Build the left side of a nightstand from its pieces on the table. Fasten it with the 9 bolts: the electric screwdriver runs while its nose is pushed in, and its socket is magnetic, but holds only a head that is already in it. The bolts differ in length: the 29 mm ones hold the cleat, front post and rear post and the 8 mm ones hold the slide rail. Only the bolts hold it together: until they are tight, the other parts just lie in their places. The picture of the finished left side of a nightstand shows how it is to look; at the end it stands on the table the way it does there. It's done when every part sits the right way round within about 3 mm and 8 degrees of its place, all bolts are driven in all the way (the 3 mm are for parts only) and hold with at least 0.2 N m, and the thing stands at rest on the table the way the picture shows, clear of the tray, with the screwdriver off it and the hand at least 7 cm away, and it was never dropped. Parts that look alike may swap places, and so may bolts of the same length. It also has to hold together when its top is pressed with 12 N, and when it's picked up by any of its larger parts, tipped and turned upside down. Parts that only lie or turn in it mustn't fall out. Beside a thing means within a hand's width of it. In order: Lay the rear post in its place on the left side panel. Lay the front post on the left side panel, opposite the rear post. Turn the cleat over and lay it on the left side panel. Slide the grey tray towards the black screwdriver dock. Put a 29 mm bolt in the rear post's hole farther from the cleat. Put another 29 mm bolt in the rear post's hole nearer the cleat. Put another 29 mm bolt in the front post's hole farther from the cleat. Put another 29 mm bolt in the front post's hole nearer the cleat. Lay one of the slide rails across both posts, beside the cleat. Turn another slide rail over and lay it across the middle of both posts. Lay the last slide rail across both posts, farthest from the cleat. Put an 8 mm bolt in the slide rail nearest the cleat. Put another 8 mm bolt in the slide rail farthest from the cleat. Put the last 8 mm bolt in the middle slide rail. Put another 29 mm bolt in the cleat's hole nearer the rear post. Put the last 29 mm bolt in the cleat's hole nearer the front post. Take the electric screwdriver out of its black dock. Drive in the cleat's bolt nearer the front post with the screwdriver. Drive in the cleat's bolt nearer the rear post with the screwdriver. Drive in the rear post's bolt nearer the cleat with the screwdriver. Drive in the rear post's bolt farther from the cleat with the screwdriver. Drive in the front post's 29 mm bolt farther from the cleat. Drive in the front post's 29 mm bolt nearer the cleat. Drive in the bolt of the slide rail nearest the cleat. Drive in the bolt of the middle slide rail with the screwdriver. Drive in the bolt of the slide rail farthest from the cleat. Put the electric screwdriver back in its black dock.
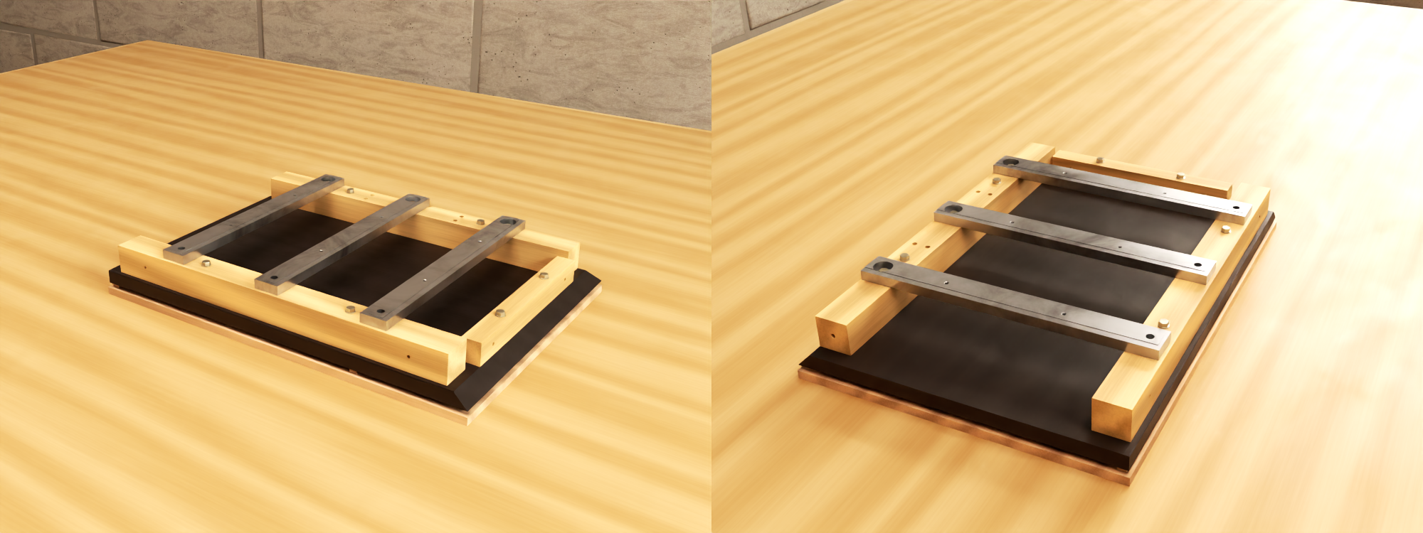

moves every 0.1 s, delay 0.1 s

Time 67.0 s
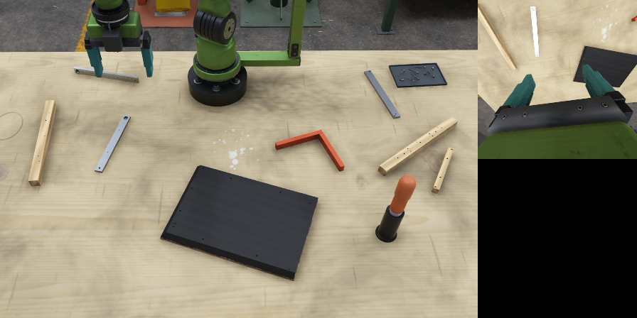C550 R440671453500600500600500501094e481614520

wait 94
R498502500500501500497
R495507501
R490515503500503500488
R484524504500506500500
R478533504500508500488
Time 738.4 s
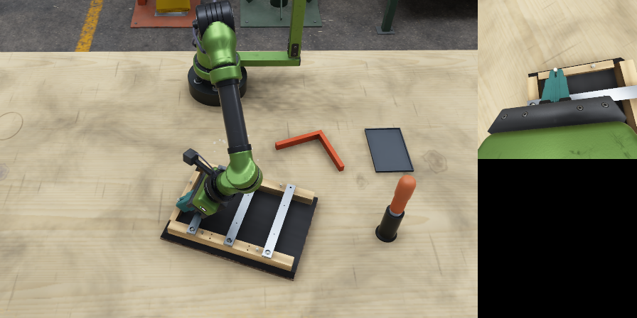C550 R467734413439576522534500594002e488646463

R500500500500500500510
hold
hold
hold
hold
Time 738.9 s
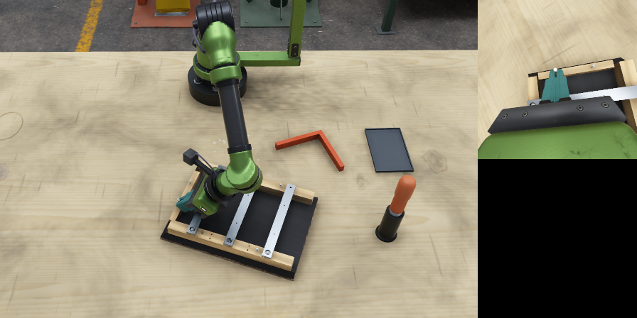C550 R467734413439576522534500594002e488646463

hold
hold
hold
hold
hold
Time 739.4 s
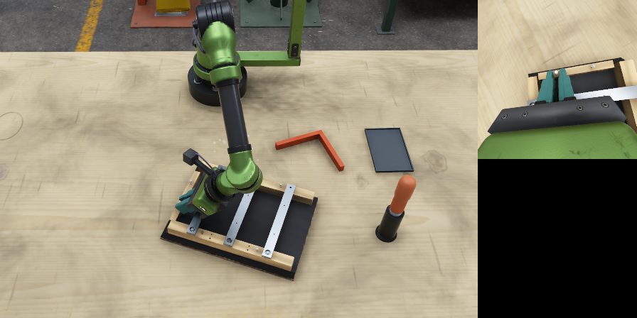C550 R467734413439576522534500594012e488646463

hold
hold
hold
hold
hold
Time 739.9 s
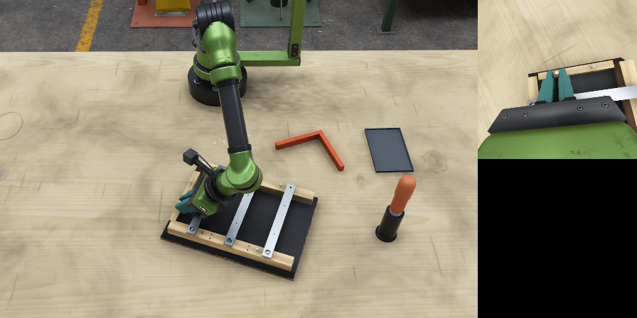C550 R467734413439576522534500594012e488646463

hold
hold
hold
hold
hold
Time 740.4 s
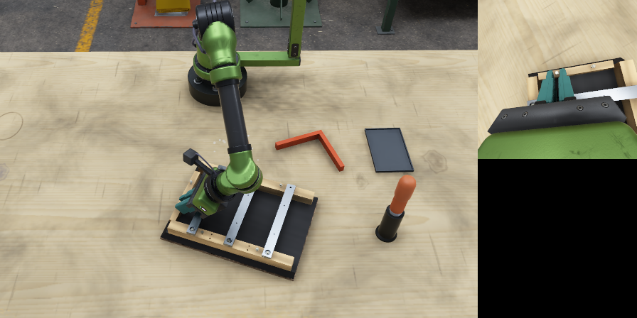C550 R467734413439576522534500594012e488646463

hold
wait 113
R501498500
R501494500
R504489500500498500500
R507486500500495501500
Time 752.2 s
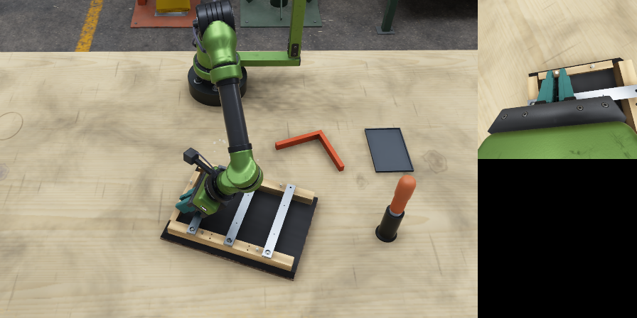C550 R468732413439576522533500594012e489644464

R516485500500489502500
R525485500501483502503e509486512
R536487499501476503500
R544489498500471503514
R550490497500469504500
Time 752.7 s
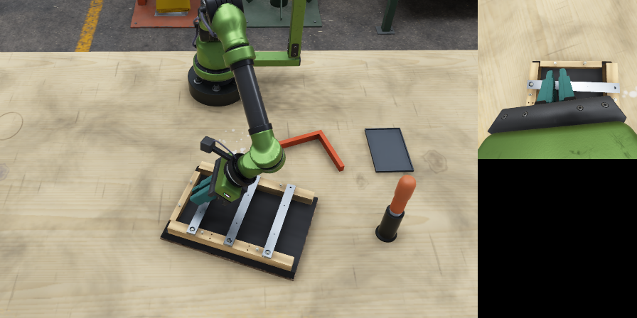C550 R481725413432574502503500600018e495637471

R552490497500468504519
R552491497499468504500
R551492497498468503516
R552493497498468503500
R553492497498469503500
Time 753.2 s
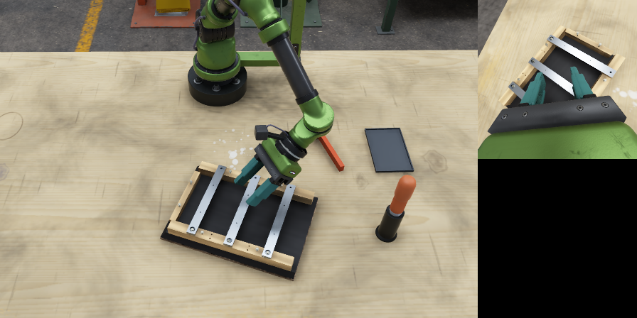C550 R508720411439569461447500585056e504632480

R553492497498470502500e507495510
R553494497498471502500
R555494499497471502500
R558493502497471501505
R557493503497472501500
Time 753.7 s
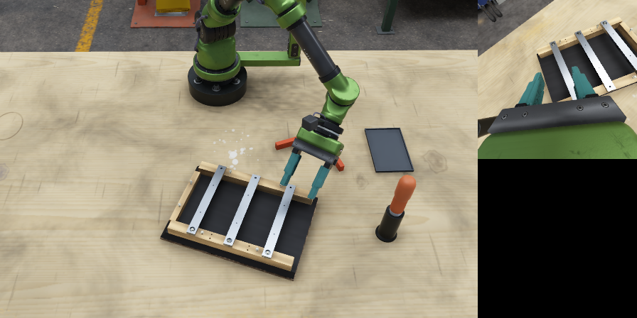C550 R534717410462564433413500549056e508630484

R556493503497473501500
R555493505497474500500
R555493508497475500505e503501500
R551493508497477500500
R544494505497480499497
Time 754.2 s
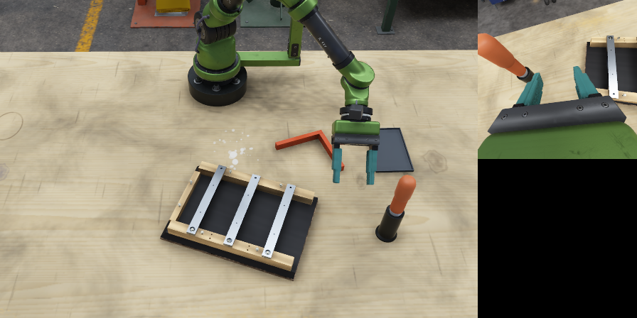C550 R564713413499560420400500502061e511630486

R533497503498485499500
R522499502499490500500
R511499501500495500507
hold
hold
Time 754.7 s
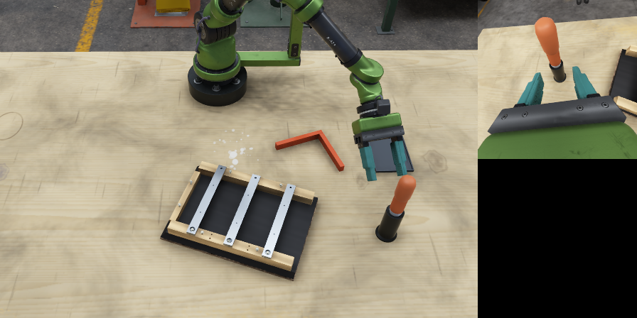C550 R580711415518558420403500478058e513631485

hold
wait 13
R501501498
R503502494
R505504488
R506507481
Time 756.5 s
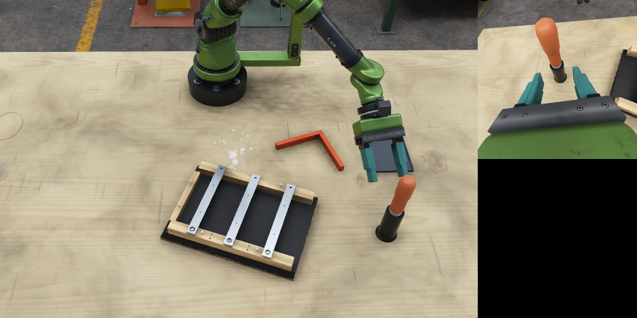C550 R581712413518558420403500478058e514632484

R505508476
R505507475
R505506479
R504505484
R503504489
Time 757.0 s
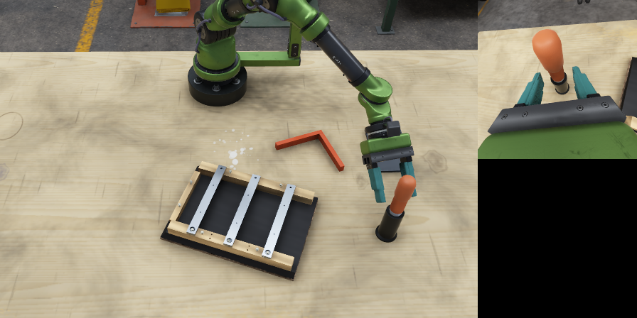C550 R583716402518558421402500478058e516639478

R502502493
hold
R500500499
R500500500499499500460
R500500500500499500460
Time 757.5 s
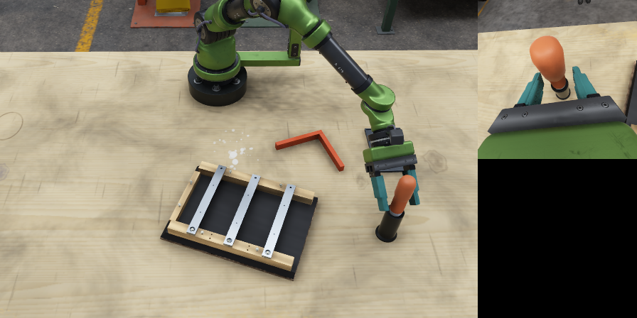C550 R584717399518558420403500478058e517640477

R500500500500500500460
hold
R500500500
R500500500500500500460
R500500500500500500470
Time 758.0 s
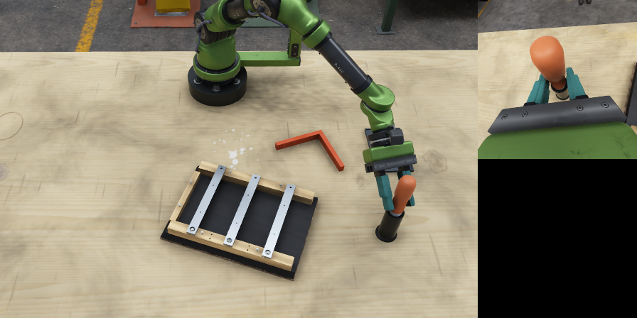C550 R584717399519557420403500477030e517640477

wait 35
R500498500
R500493500
R500485500
R500475500
R499469500
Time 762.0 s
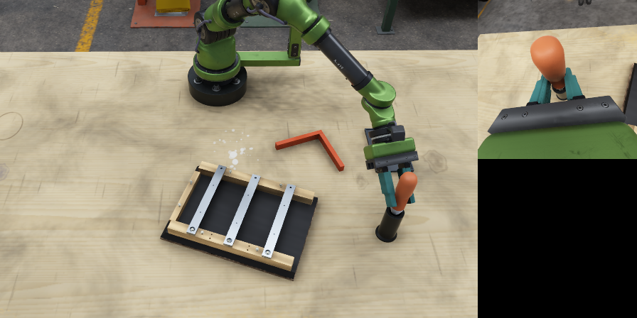C550 R584713399519558420403500477030e516639477

R499466500e489489506
R499468500
R499473500
R494478500500501500500
R485485500500504500500
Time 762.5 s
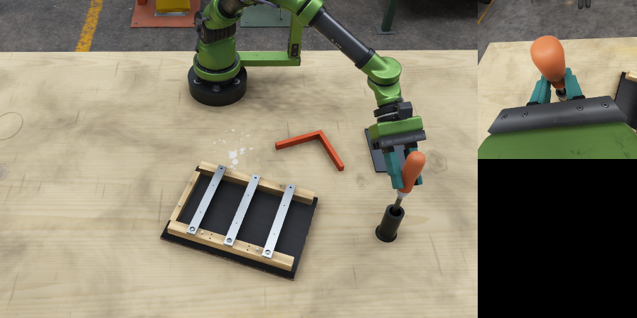C550 R583696399518558420403500478030e511633482

R473491499499506500500
R459497496499509500500
R451500495500510500500
R448502495500511500500
R447502496500512500500
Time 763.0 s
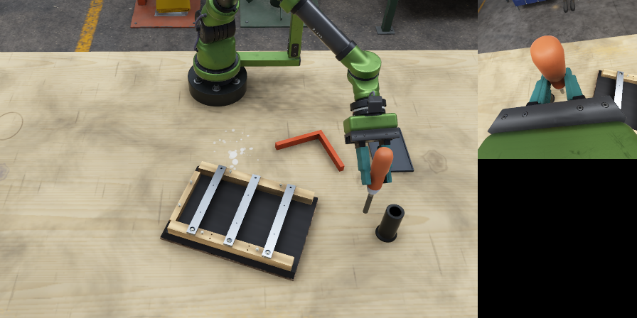C550 R562694398506557418400500493030e503626487

R446502500500513500500
R446502503500513500500
R447502506500513500500
R446502508500514500500
R446501510500514500500
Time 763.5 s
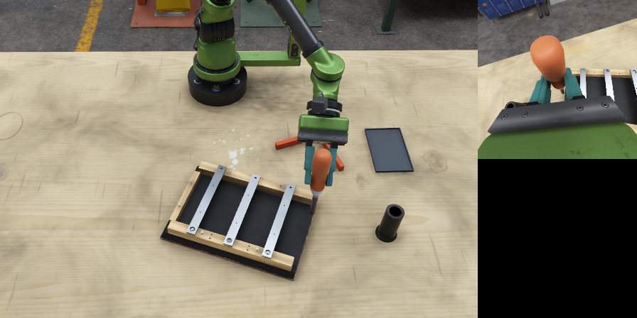C550 R536696399489557419401501514030e498622493

R446502510500514500500
R445503510500515500500
R445504509500515500500
R444504509501516501500
R444504510501516501500
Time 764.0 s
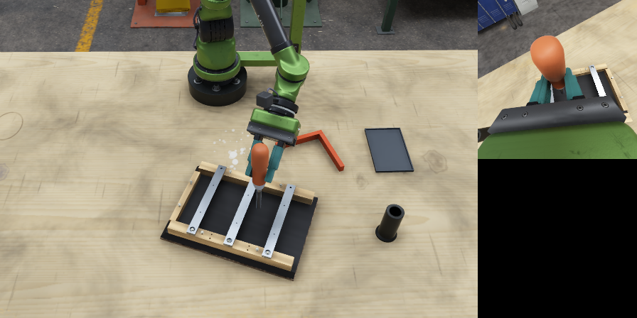C550 R503698404465557426410500543030e492618500

R444505512500516500500
R444505513499517500500
R445506513500517500500
R447506512500517500500e490501496
R452504509500516500500
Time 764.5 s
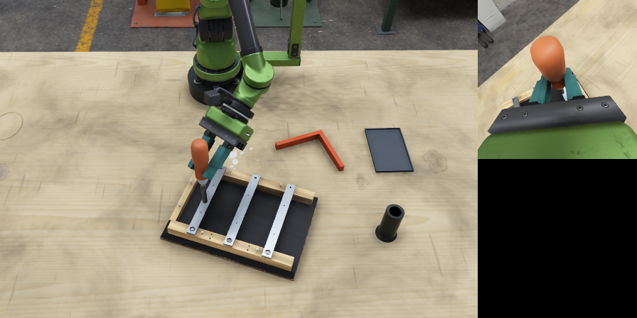C550 R474701410445558440427501568030e487617501

R461503506500513500500
R474502504500509501500
R485501502500506501500
hold
hold
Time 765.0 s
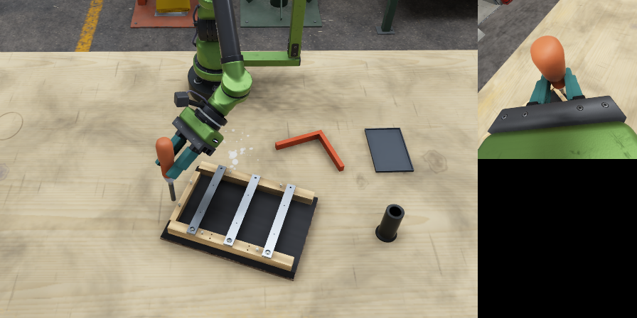C550 R461702412436557450438500579030e485618499

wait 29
R501500500
R502501500
R503502500
R504503500
R504504500
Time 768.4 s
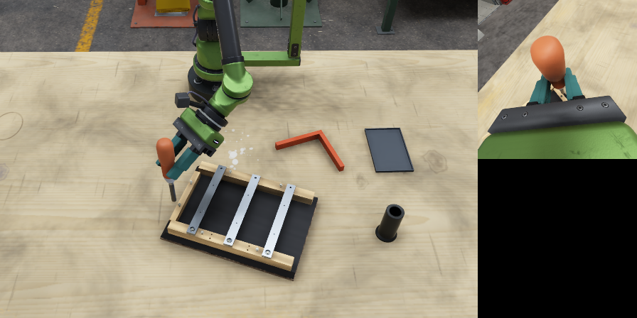C550 R462703412436557449438500579030e486618498

R504504500
R504503500
R504503500
R503504499
R501504499
